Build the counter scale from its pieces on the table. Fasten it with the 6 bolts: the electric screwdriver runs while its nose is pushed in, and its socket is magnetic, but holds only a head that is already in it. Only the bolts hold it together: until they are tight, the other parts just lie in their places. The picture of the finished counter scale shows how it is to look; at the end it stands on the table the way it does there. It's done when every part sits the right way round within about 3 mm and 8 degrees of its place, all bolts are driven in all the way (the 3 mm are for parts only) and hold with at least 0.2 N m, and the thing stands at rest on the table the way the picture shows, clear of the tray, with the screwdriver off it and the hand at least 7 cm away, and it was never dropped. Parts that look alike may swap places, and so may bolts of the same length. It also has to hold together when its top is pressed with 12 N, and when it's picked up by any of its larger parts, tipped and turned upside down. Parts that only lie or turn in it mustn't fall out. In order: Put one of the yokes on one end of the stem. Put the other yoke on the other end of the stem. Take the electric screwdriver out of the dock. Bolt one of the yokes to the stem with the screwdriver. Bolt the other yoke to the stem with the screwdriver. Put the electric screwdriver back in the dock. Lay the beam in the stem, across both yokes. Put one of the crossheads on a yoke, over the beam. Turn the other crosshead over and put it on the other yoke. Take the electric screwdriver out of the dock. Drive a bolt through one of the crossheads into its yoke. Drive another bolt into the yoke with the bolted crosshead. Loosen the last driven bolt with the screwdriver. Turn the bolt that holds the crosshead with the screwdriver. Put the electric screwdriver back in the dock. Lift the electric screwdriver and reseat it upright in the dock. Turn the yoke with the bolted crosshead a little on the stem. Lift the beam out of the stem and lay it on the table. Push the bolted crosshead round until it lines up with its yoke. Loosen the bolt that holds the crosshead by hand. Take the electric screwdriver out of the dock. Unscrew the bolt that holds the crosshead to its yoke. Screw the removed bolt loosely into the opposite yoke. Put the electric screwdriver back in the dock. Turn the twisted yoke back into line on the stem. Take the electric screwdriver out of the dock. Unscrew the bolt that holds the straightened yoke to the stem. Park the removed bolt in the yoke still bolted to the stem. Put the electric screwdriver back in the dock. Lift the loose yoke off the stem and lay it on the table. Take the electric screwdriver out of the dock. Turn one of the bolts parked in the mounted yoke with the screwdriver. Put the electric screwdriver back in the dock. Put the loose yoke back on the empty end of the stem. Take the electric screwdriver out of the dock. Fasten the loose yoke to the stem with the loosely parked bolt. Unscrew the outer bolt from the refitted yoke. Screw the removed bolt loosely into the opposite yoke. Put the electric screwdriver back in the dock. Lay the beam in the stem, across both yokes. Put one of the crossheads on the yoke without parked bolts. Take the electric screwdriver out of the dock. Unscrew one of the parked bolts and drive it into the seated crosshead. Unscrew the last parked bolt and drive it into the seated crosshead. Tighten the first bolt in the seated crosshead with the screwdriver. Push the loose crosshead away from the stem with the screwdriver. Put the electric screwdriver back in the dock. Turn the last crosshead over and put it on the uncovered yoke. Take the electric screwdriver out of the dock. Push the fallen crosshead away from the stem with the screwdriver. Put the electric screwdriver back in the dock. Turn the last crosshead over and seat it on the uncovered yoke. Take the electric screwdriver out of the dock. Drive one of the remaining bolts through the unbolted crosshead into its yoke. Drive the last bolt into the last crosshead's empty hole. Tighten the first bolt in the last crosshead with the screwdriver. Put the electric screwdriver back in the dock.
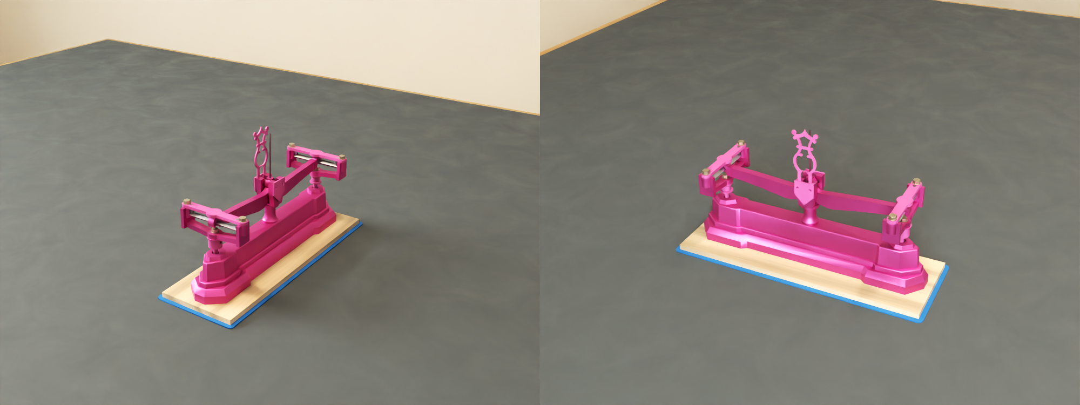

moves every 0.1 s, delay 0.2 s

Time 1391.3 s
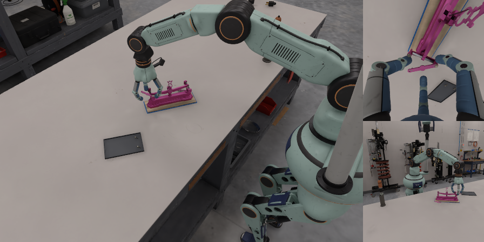C546 R461693468500600500526500403056t500464646i533518647m470517646e537599439

hold
hold
hold
hold
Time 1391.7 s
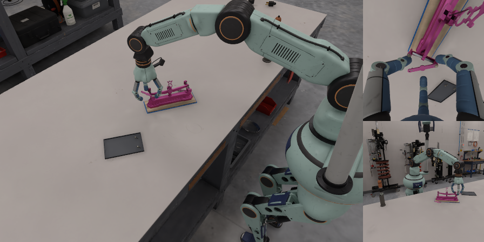C546 R461693468500600500526500403057t500464646i533518647m470518646e537599439

hold
hold
hold
hold
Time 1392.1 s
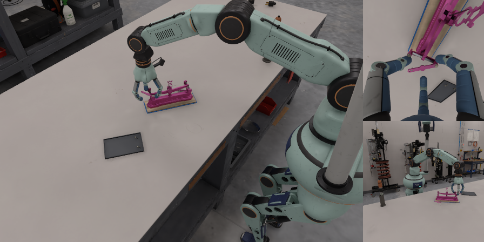C546 R461693468500600500526500403057t500464646i533518647m470518646e537599439

hold
hold
hold
hold
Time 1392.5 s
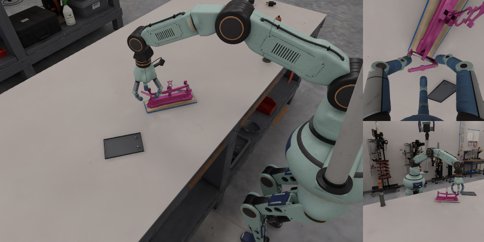C546 R461693468500600500526500403057t500464646i533518647m470518646e537599439

hold
hold
hold
hold
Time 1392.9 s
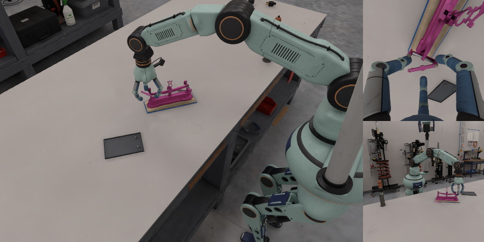C546 R461693468500600500526500403057t500464646i533518647m470518646e537599439

hold
hold
hold
hold
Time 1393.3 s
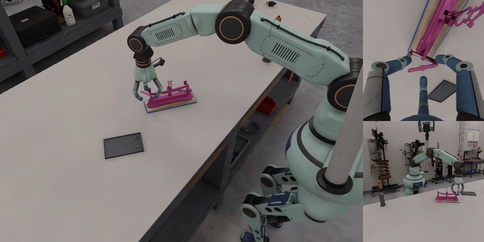C546 R461693468500600500526500403057t500464646i533518647m470518646e537599439

hold
hold
hold
hold
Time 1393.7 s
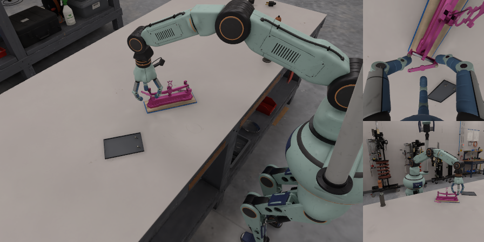C546 R461693468500600500526500403057t500464646i533518647m470518646e537599439

hold
hold
hold
hold
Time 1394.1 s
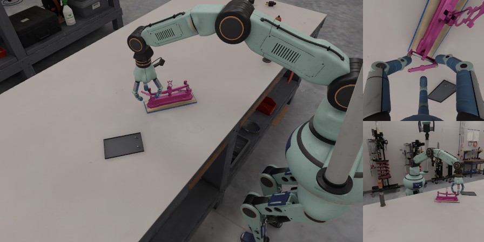C546 R461693468500600500526500403057t500464646i533518647m470518646e537599439

hold
hold
hold
hold
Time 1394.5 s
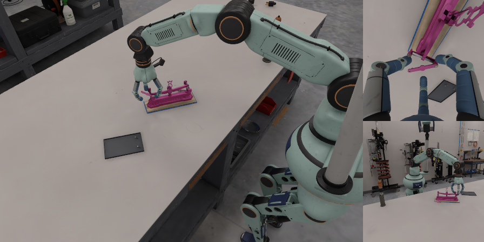C546 R461693468500600500526500403057t500464646i533518647m470518646e537599439

hold
hold
hold
R500500500500501500500
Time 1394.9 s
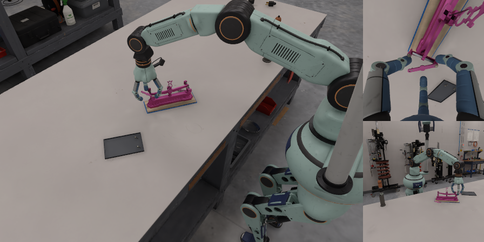C546 R461693468500600500526500403057t500464646i533518647m470518646e537599439

R501501501500502500500
R501501501500503500500
R500500501500504500500
R500500501500505500500
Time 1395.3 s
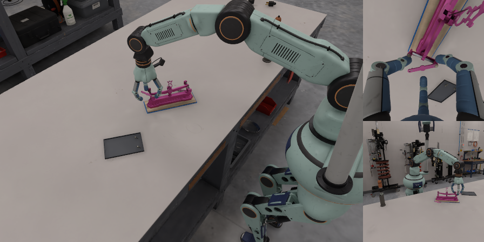C546 R461693468500600500525500403057t500464646i533518647m470518646e537599439

R500500501500505500500
R500500500500504500500
R501500500500503500500
hold
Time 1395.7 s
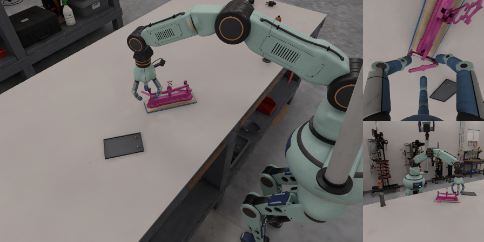C546 R461693468500600500519500402057t500464646i534517647m470518646e537599439

hold
hold
hold
hold
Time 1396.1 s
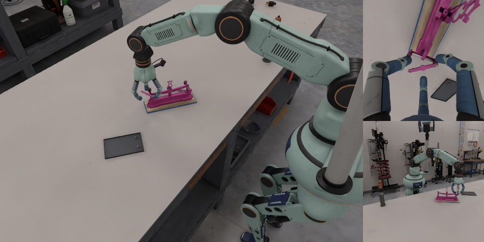C546 R461693468500600500518500402057t500464646i534517647m470518646e537599439

hold
hold
hold
hold
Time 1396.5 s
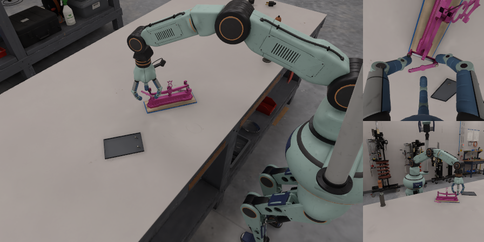C546 R461693468500600500518500402057t500464646i534517647m470518646e537599439

hold
hold
hold
hold
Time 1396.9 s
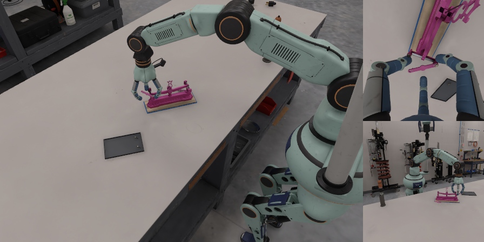C546 R461693468500600500518500402057t500464646i534517647m470518646e537599439

hold
hold
hold
hold
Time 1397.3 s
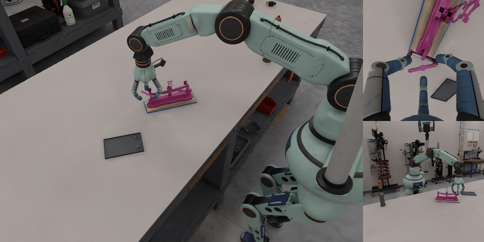C546 R461693468500600500518500402057t500464646i534517647m470518646e537599439

hold
hold
hold
hold
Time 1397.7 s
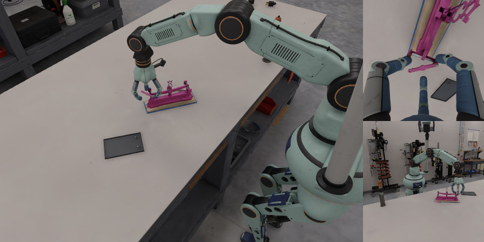C546 R461693468500600500518500402057t500464646i534517647m470518646e537599439

hold
hold
hold
hold
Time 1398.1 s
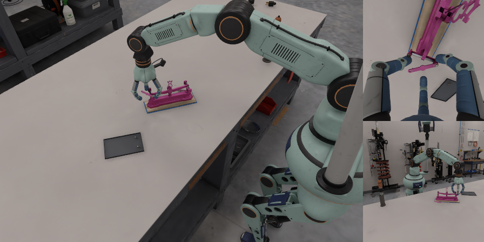C546 R461693468500600500518500402057t500464646i534517647m470518646e537599439

hold
hold
hold
hold
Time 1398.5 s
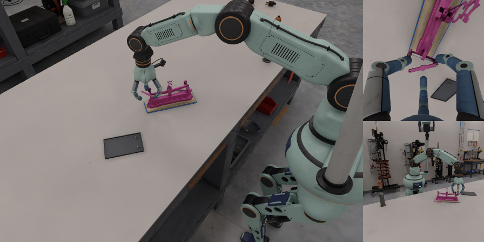C546 R461693468500600500518500402057t500464646i534517647m470518646e537599439

hold
hold
hold
hold
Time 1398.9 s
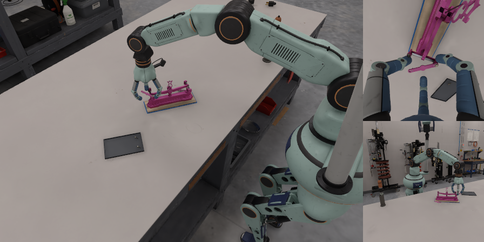C546 R461693468500600500518500402057t500464646i534517647m470518646e537599439

hold
hold
hold
hold
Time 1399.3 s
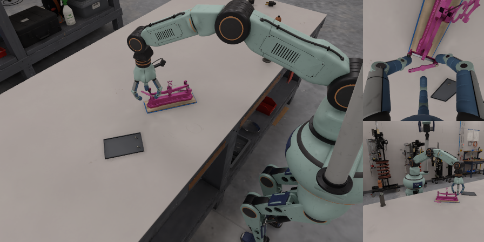C546 R461693468500600500518500402057t500464646i534517647m470518646e537599439

hold
hold
hold
hold
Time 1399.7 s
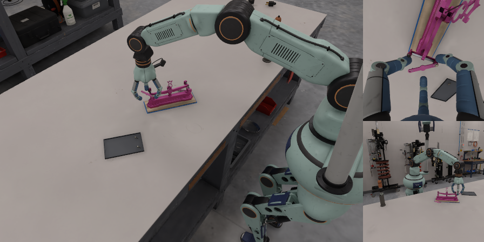C546 R461693468500600500518500402057t500464646i534517647m470518646e537599439

hold
hold
hold
hold
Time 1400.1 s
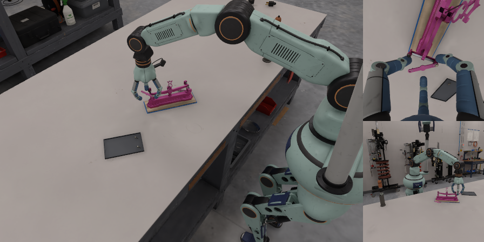C546 R461693468500600500518500402057t500464646i534517647m470518646e537599439

hold
hold
hold
hold
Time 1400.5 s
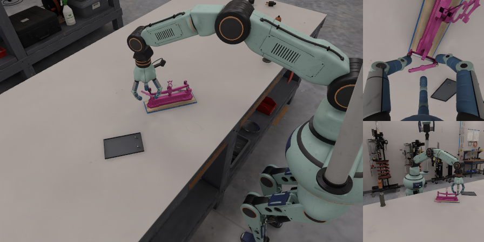C546 R461693468500600500518500402057t500464646i534517647m470518646e537599439

hold
hold
hold
hold
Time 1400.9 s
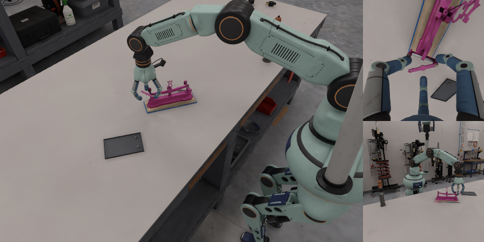C546 R461693468500600500518500402057t500464646i534517647m470518646e537599439

hold
hold
hold
hold
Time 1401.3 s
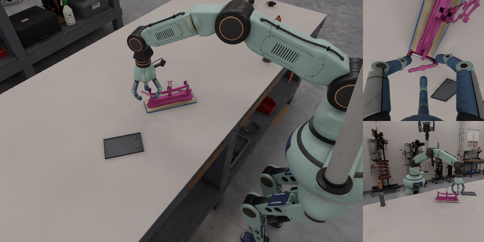C546 R461693468500600500518500402057t500464646i534517647m470518646e537599439

hold
hold
hold
hold
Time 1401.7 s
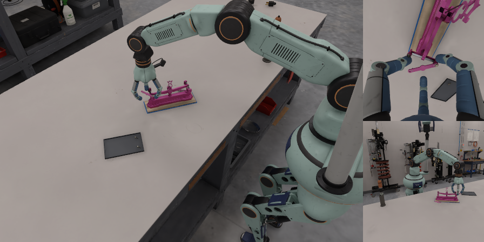C546 R461693468500600500518500402057t500464646i534517647m470518646e537599439

hold
hold
hold
hold
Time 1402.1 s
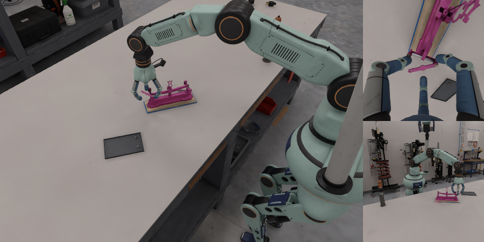C546 R461693468500600500518500402057t500464646i534517647m470518646e537599439

hold
hold
hold
hold
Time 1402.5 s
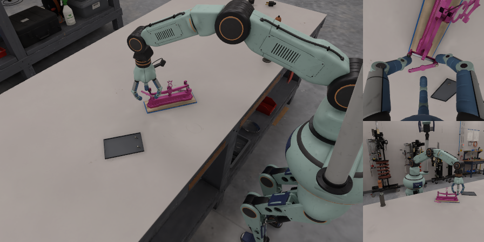C546 R461693468500600500518500402057t500464646i534517647m470518646e537599439

hold
R501500501500502500500
R500500501500504500500
R500500501500505500500
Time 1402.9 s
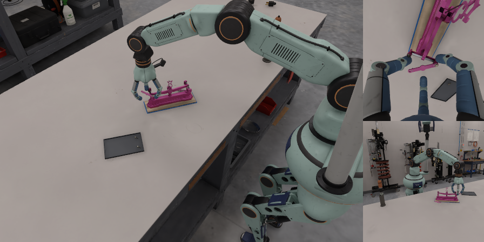C546 R461693468500600500518500402057t500464646i534517647m470518646e537599439

R501500501500505500500
R501501501500505500500
R501501501500504500500
R502500501500504500500t500499501m501499500
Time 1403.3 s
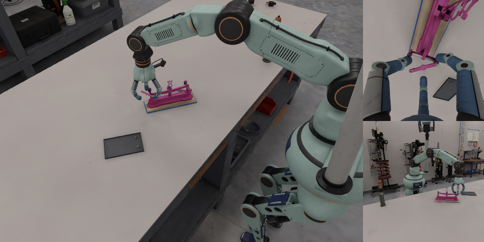C546 R460693468500600500513500401058t500465646i536517647m470518646e537600439

Ri493500499
hold
hold
hold
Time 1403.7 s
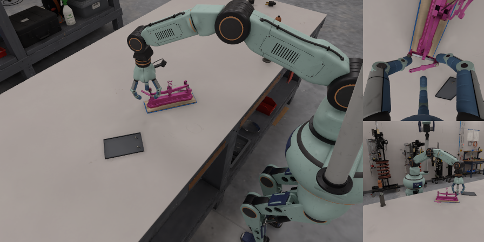C546 R461693468499600500510500400056t500465646i535517647m470517646e537599439

Rt500498500i495500499m499501500
hold
hold
hold
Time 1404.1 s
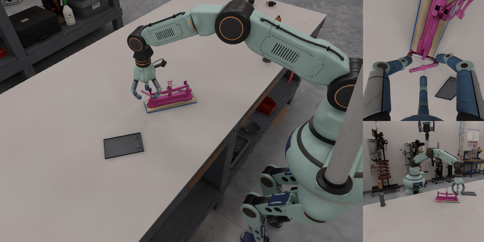C546 R461693468499600500510500400056t500465646i535517647m470517646e537599439

hold
hold
hold
hold
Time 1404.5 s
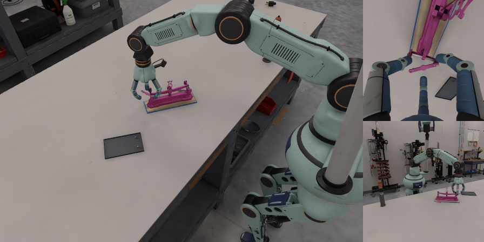C546 R461693468499600500510500400057t500465646i535517647m470518646e537599439

hold
hold
hold
hold
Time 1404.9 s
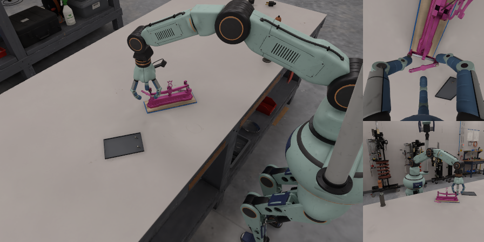C546 R461693468499600500510500400057t500465646i535517647m470518646e537599439

hold
hold
hold
hold
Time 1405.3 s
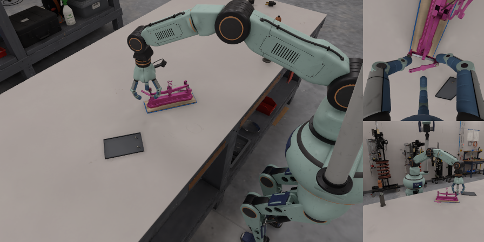C546 R461693468499600500510500400057t500465646i535517647m470518646e537599439

hold
hold
hold
hold
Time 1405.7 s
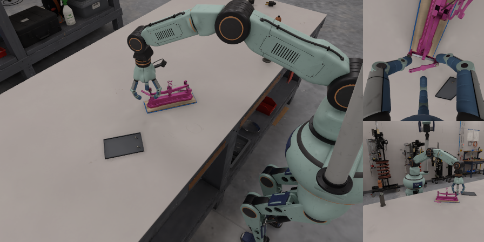C546 R461693468499600500510500400057t500465646i535517647m470518646e537599439

hold
hold
hold
hold
